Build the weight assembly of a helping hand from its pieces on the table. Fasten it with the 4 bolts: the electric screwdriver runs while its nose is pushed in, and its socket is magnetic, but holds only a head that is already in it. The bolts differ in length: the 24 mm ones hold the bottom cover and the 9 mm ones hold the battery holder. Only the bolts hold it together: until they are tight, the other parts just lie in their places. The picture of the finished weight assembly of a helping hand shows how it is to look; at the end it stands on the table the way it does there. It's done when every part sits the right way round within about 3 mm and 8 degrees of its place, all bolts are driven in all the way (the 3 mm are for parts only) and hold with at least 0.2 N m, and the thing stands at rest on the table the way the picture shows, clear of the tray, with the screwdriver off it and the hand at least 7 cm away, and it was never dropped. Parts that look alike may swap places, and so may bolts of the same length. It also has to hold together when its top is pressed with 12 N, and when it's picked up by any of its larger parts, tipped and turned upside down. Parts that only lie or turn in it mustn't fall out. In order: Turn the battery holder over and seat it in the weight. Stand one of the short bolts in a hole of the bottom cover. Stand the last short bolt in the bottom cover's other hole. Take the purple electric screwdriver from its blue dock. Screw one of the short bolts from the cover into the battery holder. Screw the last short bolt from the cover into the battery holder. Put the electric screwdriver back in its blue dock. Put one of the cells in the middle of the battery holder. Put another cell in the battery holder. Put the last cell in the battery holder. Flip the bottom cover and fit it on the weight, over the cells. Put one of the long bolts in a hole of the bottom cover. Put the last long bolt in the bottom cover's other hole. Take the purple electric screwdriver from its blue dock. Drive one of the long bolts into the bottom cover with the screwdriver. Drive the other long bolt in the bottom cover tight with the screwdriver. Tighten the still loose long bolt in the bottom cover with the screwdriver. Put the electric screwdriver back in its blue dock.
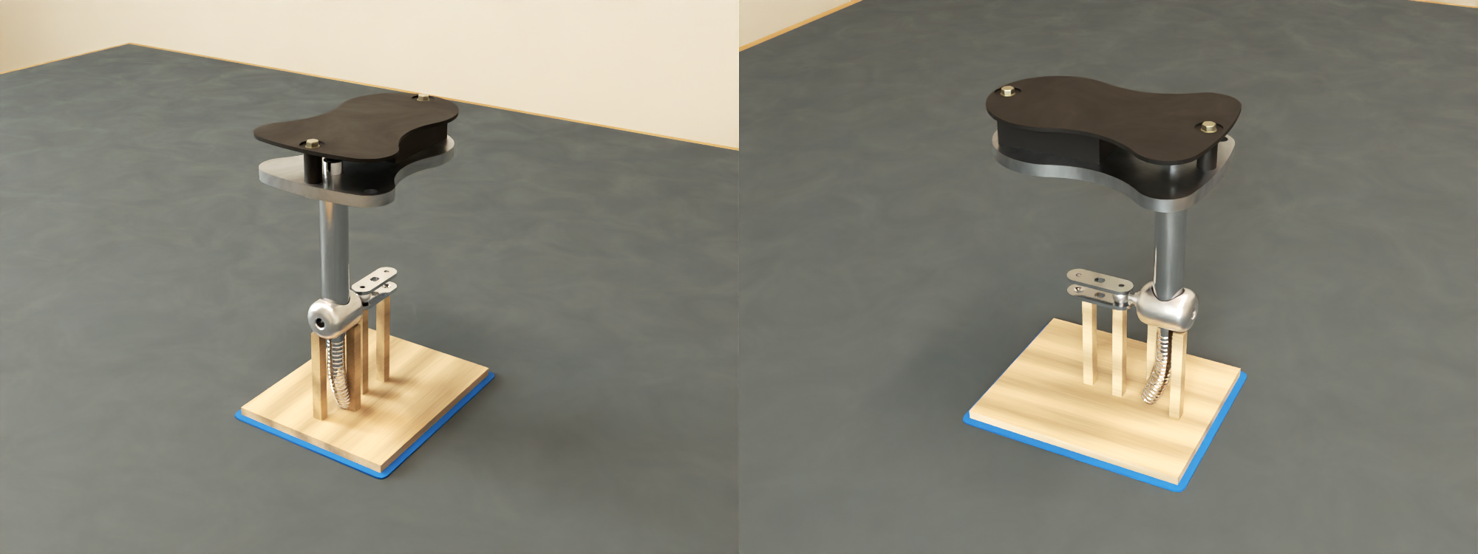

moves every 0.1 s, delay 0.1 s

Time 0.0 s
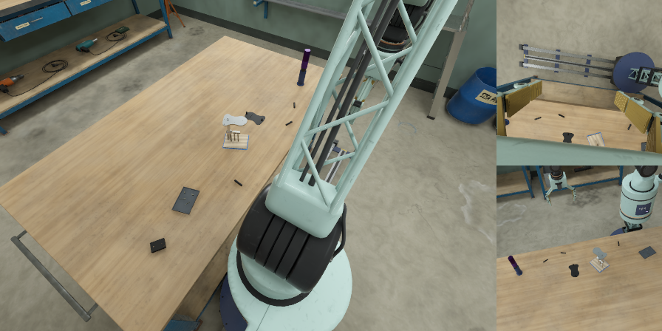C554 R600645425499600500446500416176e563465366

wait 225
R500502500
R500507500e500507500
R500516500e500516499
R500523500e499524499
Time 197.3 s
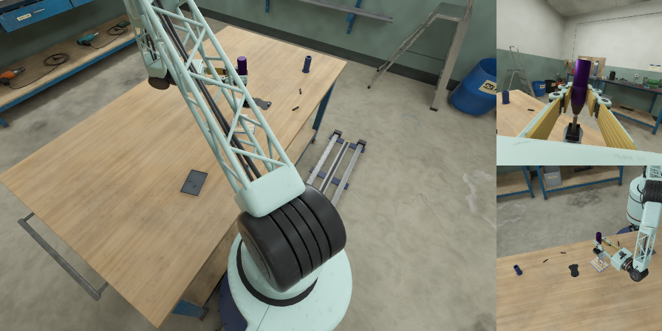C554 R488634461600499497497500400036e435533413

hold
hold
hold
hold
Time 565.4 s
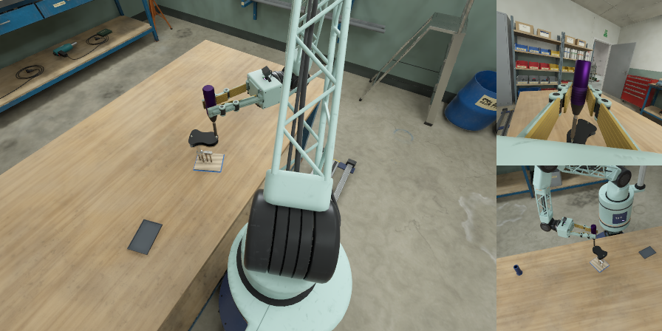C554 R466626402412502452452501588035e535509420

hold
hold
hold
hold
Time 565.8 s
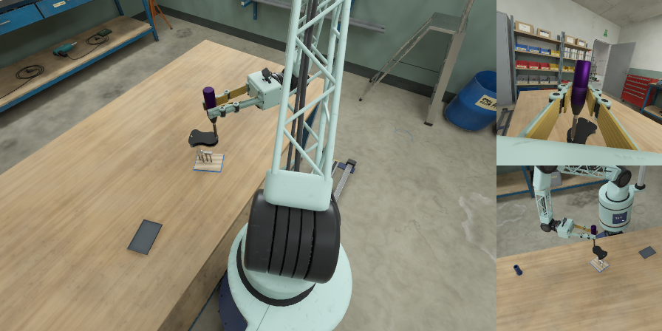C554 R466627402412502452452501588035e536510421

R500500500
hold
hold
hold
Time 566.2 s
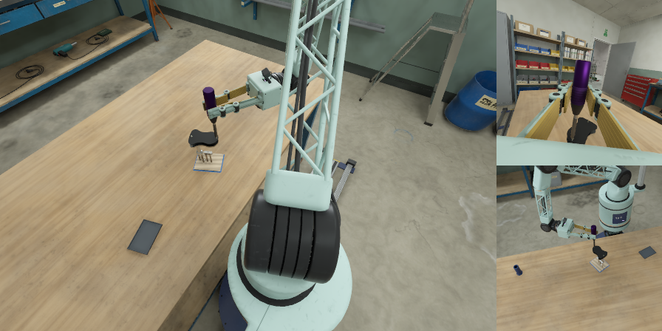C554 R466627402412502452452501588035e536510421

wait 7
R500499499
hold
hold
hold
hold
hold
hold
R500500500
R500501500
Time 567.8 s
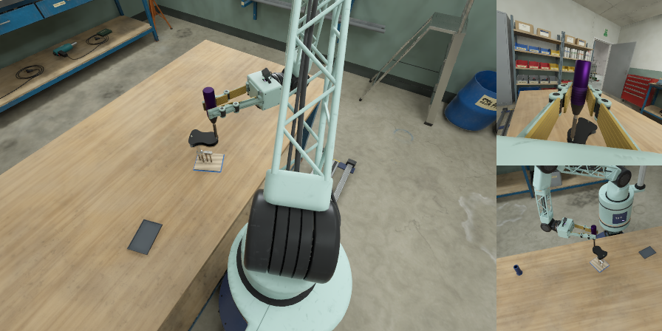C554 R466627402412502452452501588035e536510421

R500502500
R500503500
R500503500
R500503500
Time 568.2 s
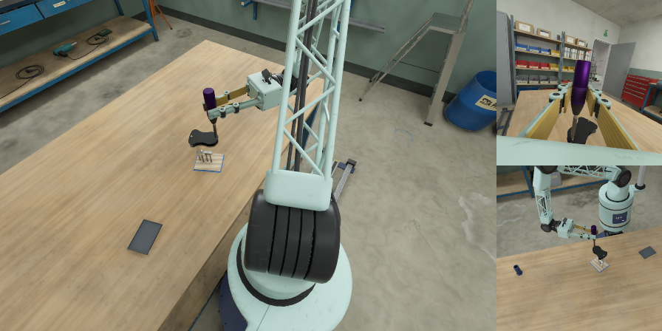C554 R466628402412502452452501588035e536511421

hold
hold
hold
R500502500
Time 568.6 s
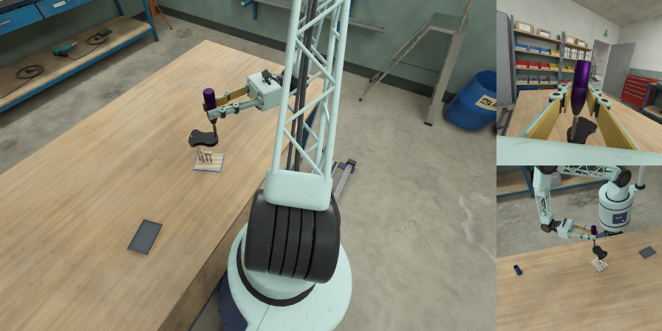C554 R466628402412502452452501588035e536511421

hold
hold
R500502500
hold
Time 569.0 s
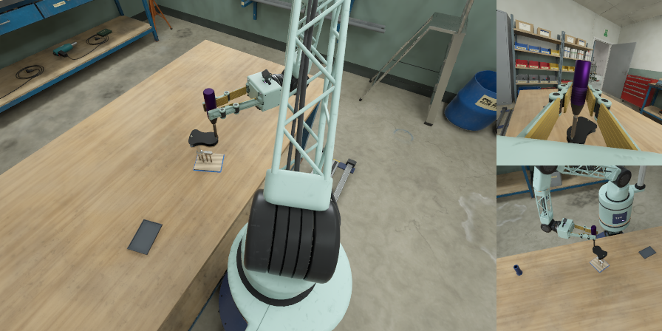C554 R466628402412502452452500588035e536511421

hold
R500502500
hold
hold
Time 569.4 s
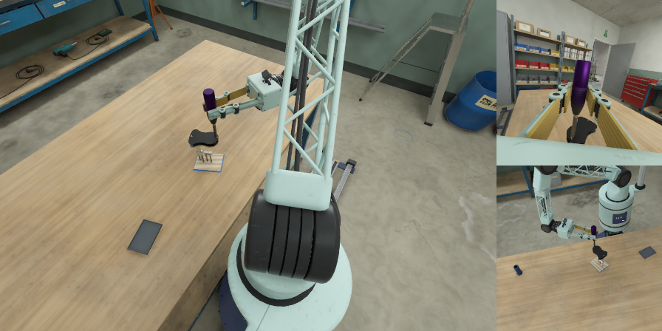C554 R466628402412502452452500588035e536511422

R500502499
hold
hold
hold
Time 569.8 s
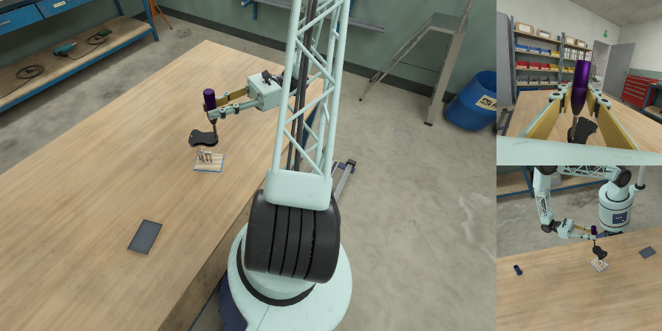C554 R466628402412501452452501588035e536512422

hold
hold
hold
R500503500
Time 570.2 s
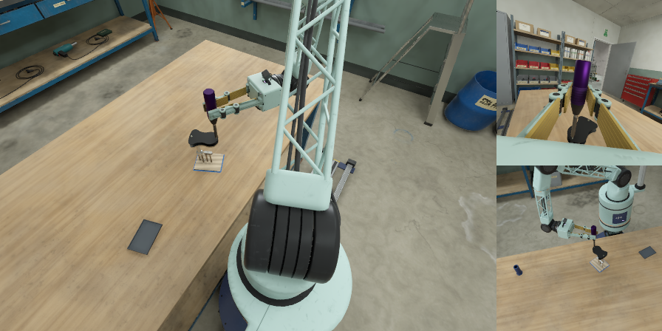C554 R466628402412502452452501588035e536511422

R500503500
hold
hold
hold
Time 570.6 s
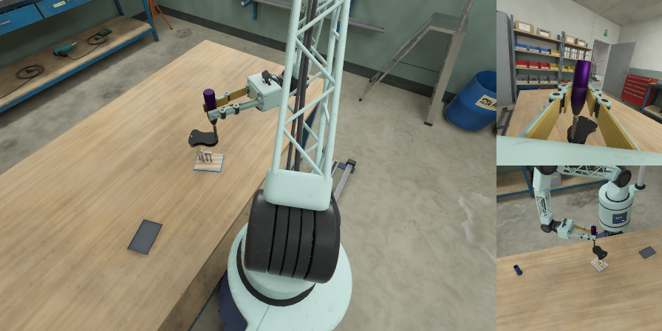C554 R466629402412502452452501588035e536512422

hold
hold
hold
hold
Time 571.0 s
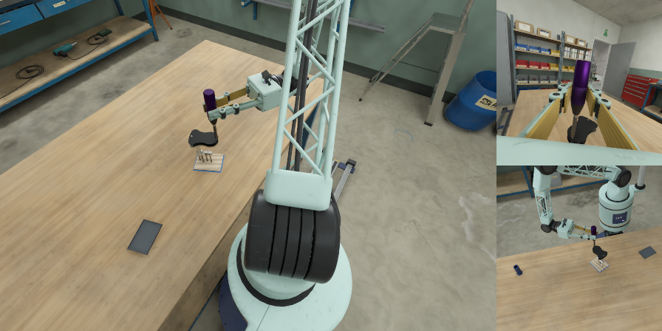C554 R466629402412502452452501588035e536512422

hold
hold
hold
hold
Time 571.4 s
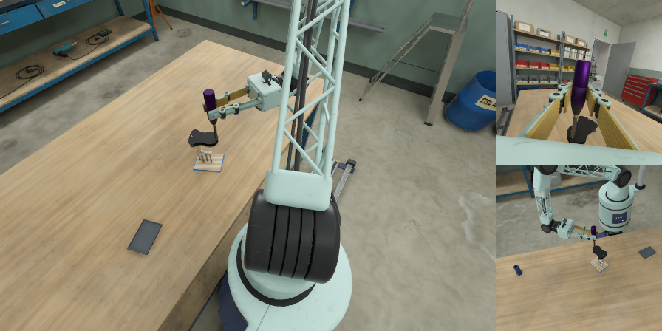C554 R466629402412502452452501588035e536512422

hold
hold
hold
hold
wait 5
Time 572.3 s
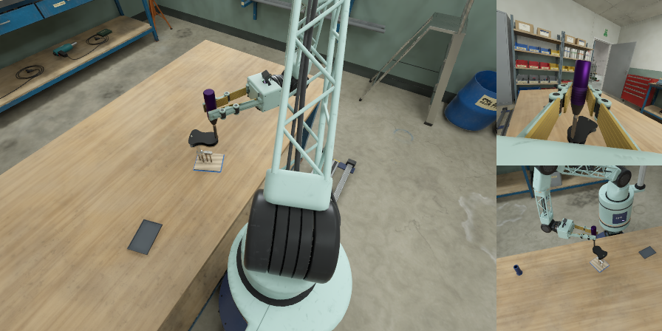C554 R466629402412502452452501588035e536512422

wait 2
R500500500
R500499500
R500498500
R500498500
R500497500
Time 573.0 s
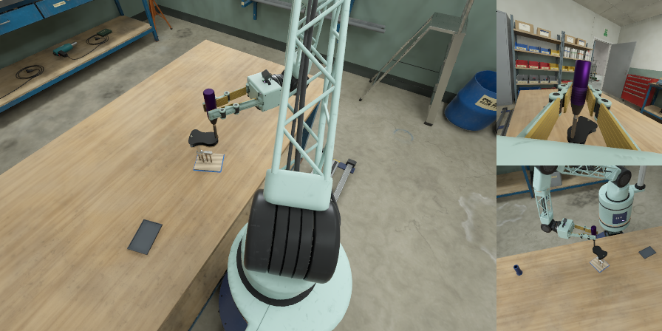C554 R466629402412502452452501588035e536511421

R500495500
hold
R500497499
hold
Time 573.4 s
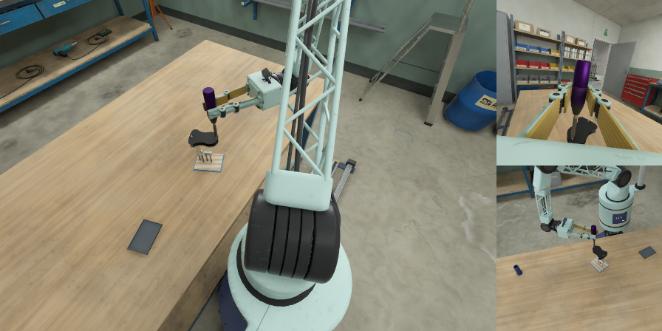C554 R466627402412502452452501588035e536510421

hold
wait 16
R500500500
R500501500
R500502500
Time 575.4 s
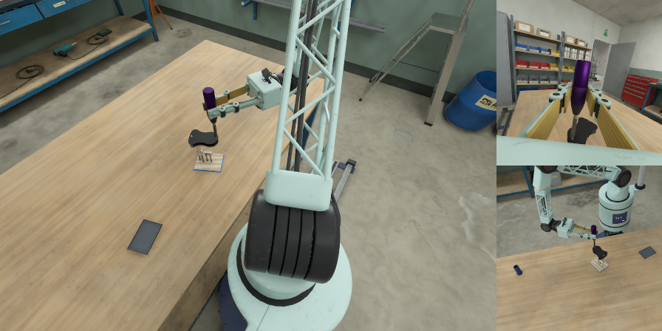C554 R466627402412502452452501588035e536510421

R500503500
R500503500
R500502500
R500502500
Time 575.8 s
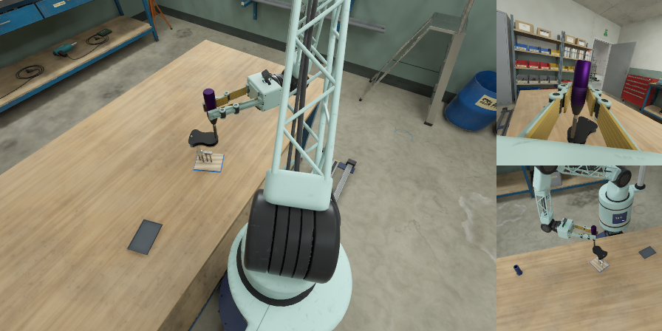C554 R466629402412502452452501588035e536511421

hold
R500502500
hold
R499502500
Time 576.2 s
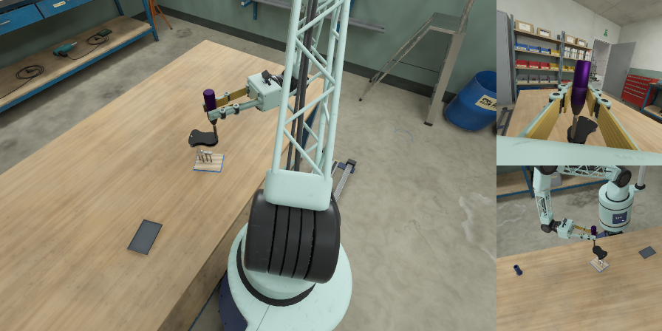C554 R466629402412502452452501588035e536512422

hold
hold
hold
R500502500
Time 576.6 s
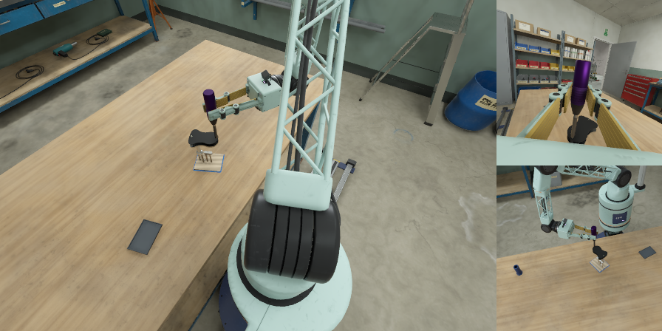C554 R466629402412502452452501588035e536511422

hold
hold
hold
hold
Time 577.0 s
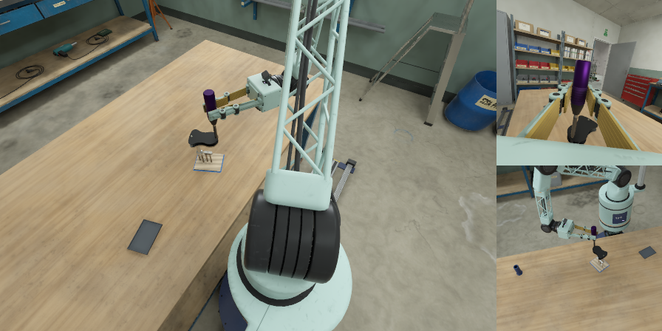C554 R466629402412502452452501588035e536512422

R500502500
hold
hold
hold
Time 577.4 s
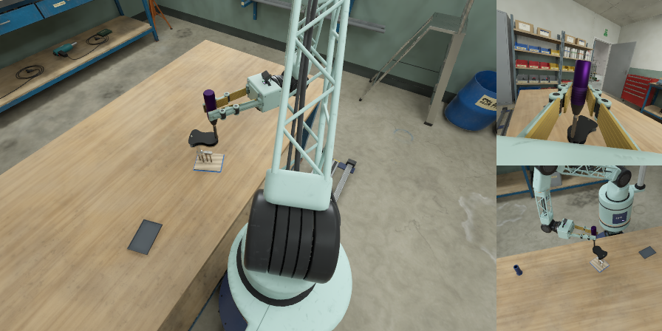C554 R466629402412502452452501588035e536512422

hold
R500502500
hold
hold
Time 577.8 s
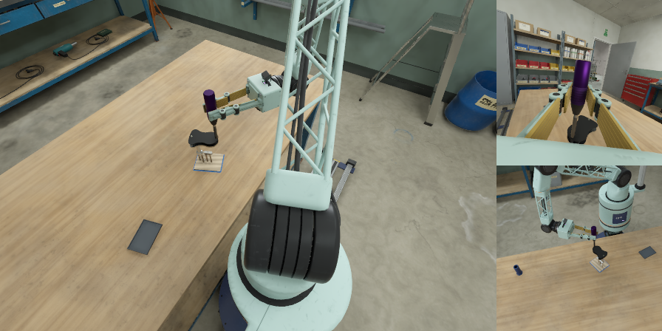C554 R466630402412502452452501588035e536512422

hold
hold
hold
hold
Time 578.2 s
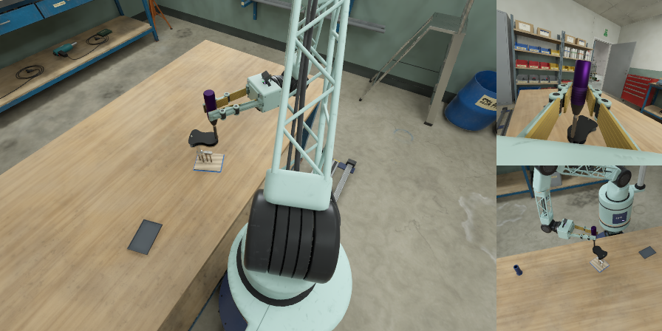C554 R466630402412502452452501588035e536512422

hold
hold
hold
R499502500
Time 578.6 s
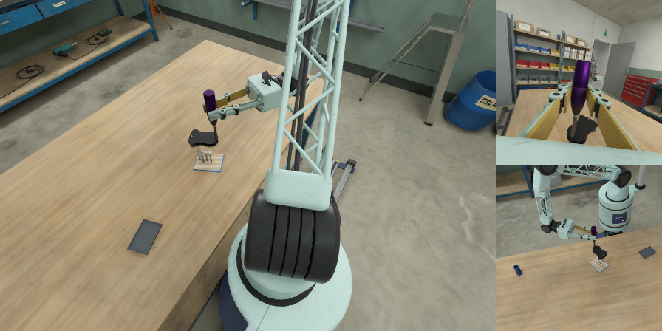C554 R466630402412502452452501588035e536512422

hold
hold
hold
R500502500
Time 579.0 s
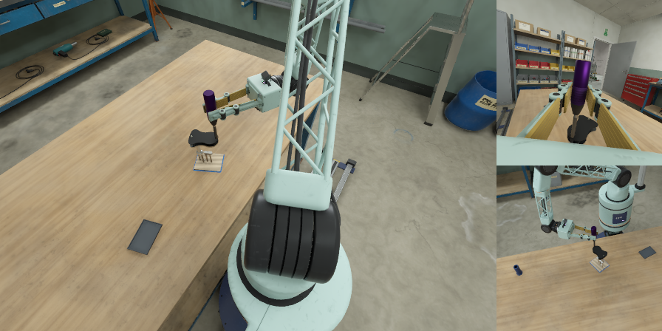C554 R466630402412502452452501588035e536512422

hold
hold
hold
hold
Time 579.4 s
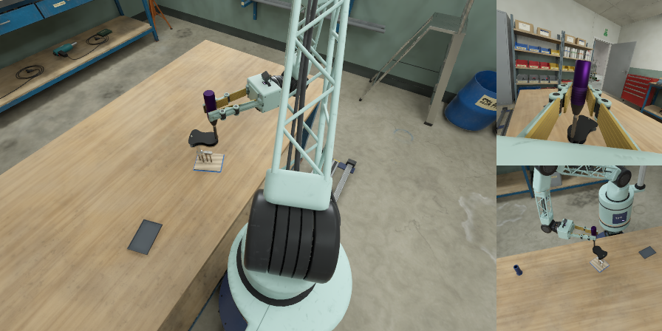C554 R466630402412502452452501588035e536512422

hold
R500502500
hold
hold
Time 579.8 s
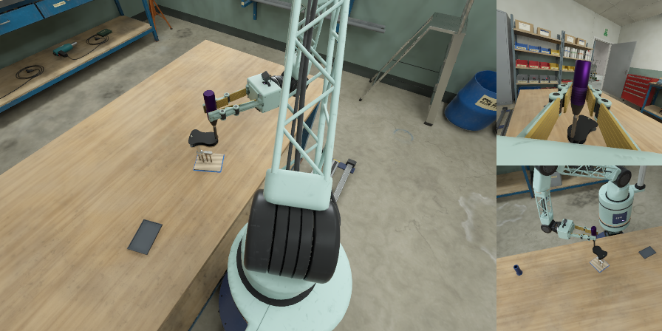C554 R466630402412502452452501588035e536512422

hold
hold
R500502500
hold
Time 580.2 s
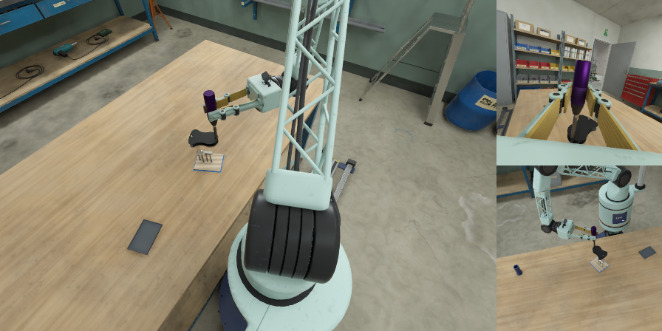C554 R466630402412502452452501588035e536513422

hold
R499502500
hold
hold
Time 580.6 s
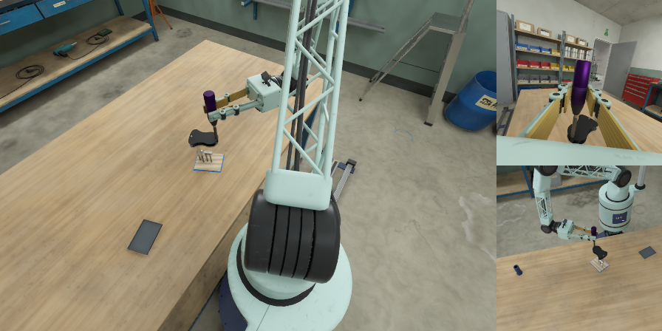C554 R466630402412502452452501588035e535513423

hold
R500502500
hold
hold
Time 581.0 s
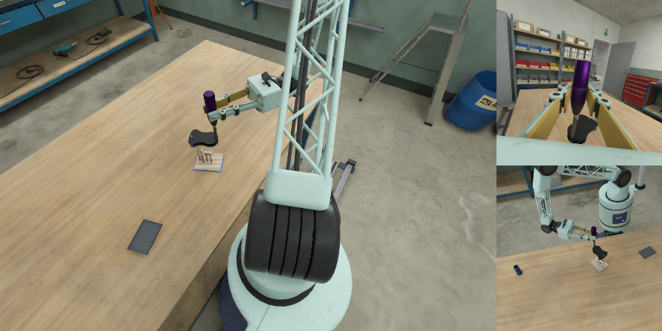C554 R466630402412502452452501588035e536513423

hold
hold
hold
hold
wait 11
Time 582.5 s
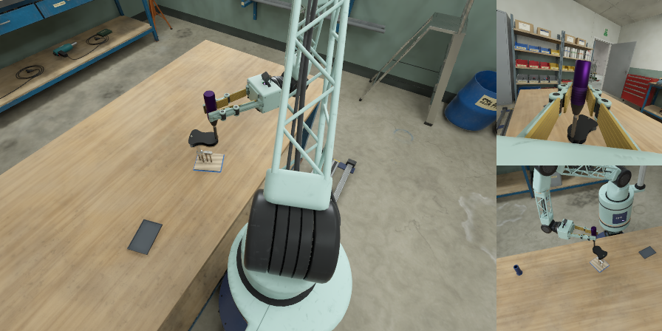C554 R466630402412502452452501588035e536513423

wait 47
R500500500
R500497500
R499494499
R496489499
R492483500
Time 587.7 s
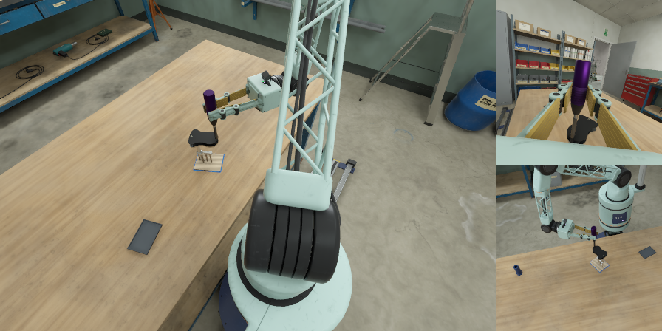C554 R466630402412502452452501588035e536512422

R485480501
R479481502
R471486503
R465492503
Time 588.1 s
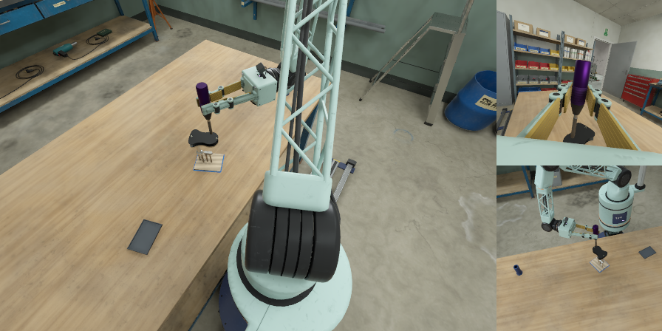C554 R460622402412503452452501588035e530505418

R463500503
R466506503
R474510503
R482510501
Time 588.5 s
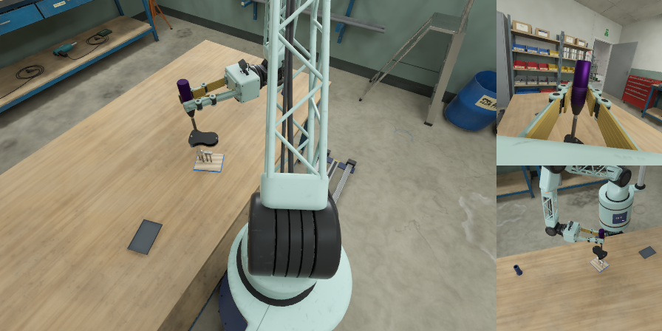C554 R445621404413502451451501587035e517505419

R492506501
R498502500
hold
hold
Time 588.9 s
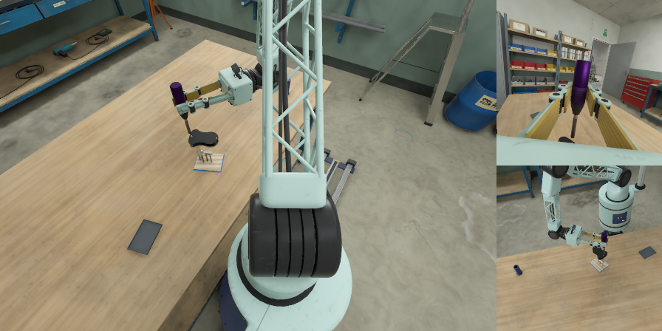C554 R440624404412502452452501588035e514507421

hold
hold
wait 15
R500500500
R500502501
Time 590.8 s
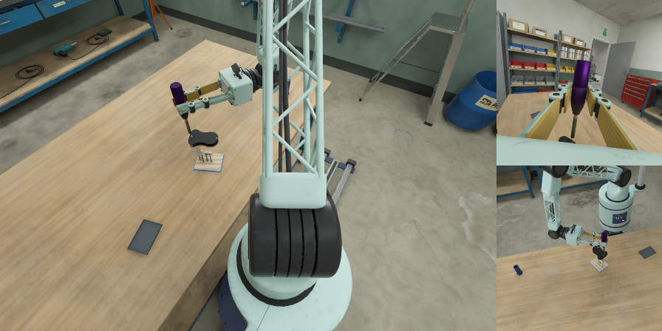C554 R441624404412502452452501588035e514507421

R500505502
R500506501
R500506500
R500506500
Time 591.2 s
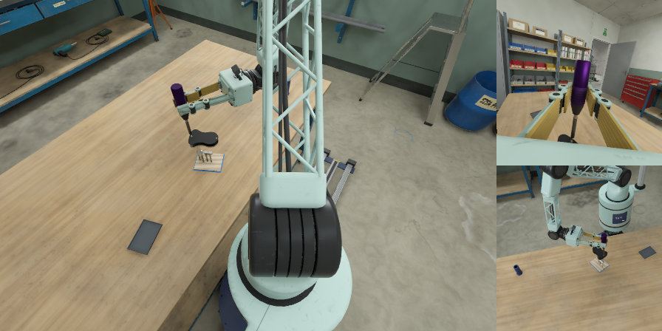C554 R441626405412502452452501588035e514509422

R501504500
R501502500
R500501500
hold
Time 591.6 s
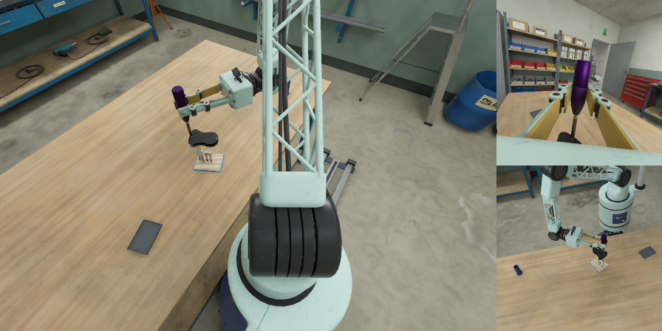C554 R441628405412502452452501588035e514511423

hold
hold
hold
hold
hold
R500499500
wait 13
R500500500
R500502500
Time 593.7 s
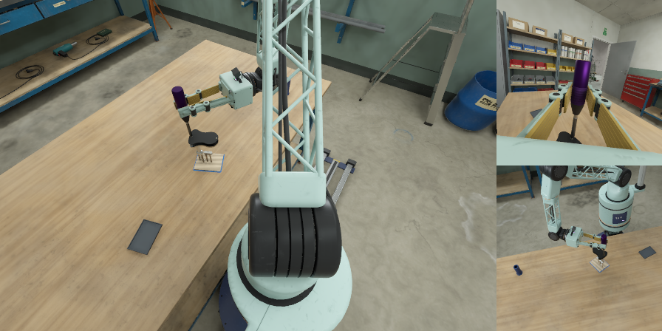C554 R441628405412502452452501588035e514511423

R500503500
R500502500
R500503500
hold
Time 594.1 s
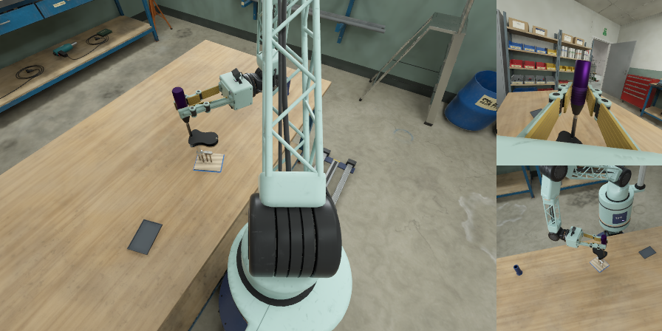C554 R441629405412502452452501588035e514512424

hold
hold
hold
R500502500
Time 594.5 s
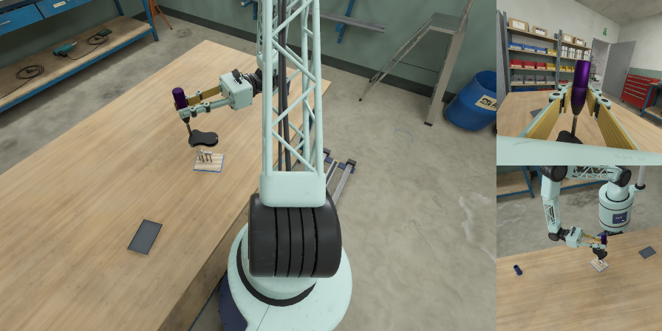C554 R441629405412502452452501588035e514512424

hold
hold
hold
R500502500
